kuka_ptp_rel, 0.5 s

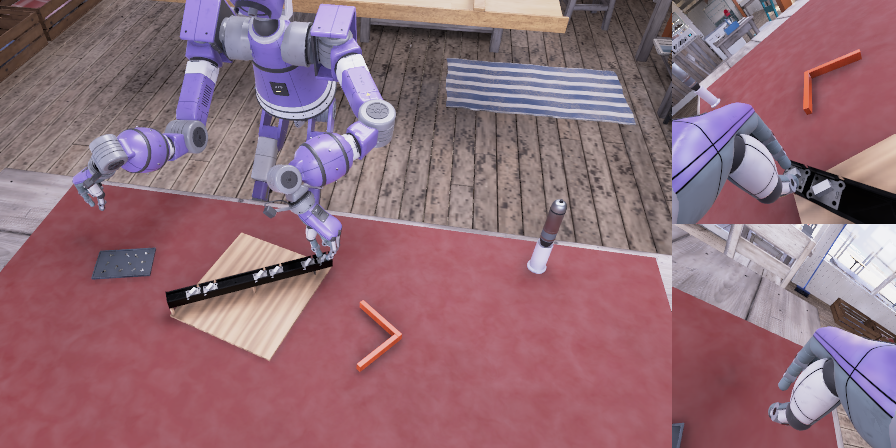R joints 80 -2 15 74 -55 -113 70, 577 -361 95, 0 0 -100, -25 -97 0, 9, tips 15 30 124, 15 64 125, 6 44 74, -10 40 66. L joints 108 36 -85 80 47 -105 120, 608 274 71, 2 1 -100, -21 -98 -2, 2, tips 16 -34 124, 16 -59 125, 7 -44 69, -10 -41 61. Torso joints 350. Base. Camera 1507 501 1082, -70 -15 -70, -21 98 -1

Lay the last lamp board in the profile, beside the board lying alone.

R: PTP_REL {A1 -0.02, A2 0.00, A3 -0.01, A4 0.06, A5 0.00, A6 -0.02, A7 -0.02}
R: GRIP(8.8)
L: PTP_REL {A1 1.25, A2 1.79, A3 1.60, A4 2.89, A5 1.80, A6 -2.95, A7 -0.49}
L: GRIP(11.1)
L: SET_thumb({thumb_x 0.2, thumb_y 3.1, thumb_z 0.5})
L: SET_index({index_x -1.0, index_y -5.1, index_z 1.0})
L: SET_middle({middle_x 0.1, middle_y 0.0, middle_z 4.0})
L: SET_ring({ring_x 0.0, ring_y 0.7, ring_z 5.4})
